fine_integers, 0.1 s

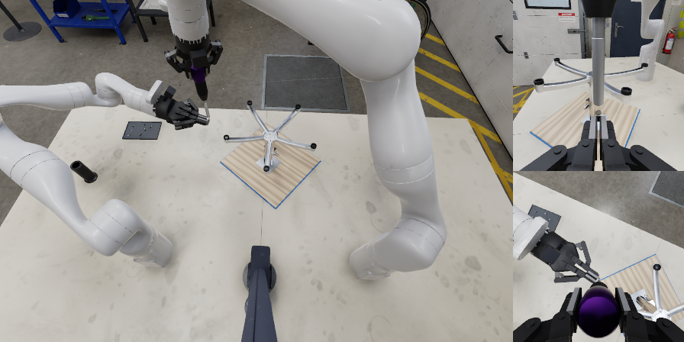R 445 188 1164, 30 16 -94, 43 -90 -1, 37. L 448 216 969, -17 -96 -21, -99 17 0, 2. Camera -93 4 1570, 51 3 -86, 6 -100 0
44451,18813,116381,-29379,-6548,-5137,3654,44846,21595,96944,12229,-14457,9864,214

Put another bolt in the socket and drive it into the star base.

44439,18806,116468,-29377,-6545,-5138,2678,44740,21211,97380,12238,-14457,9872,2
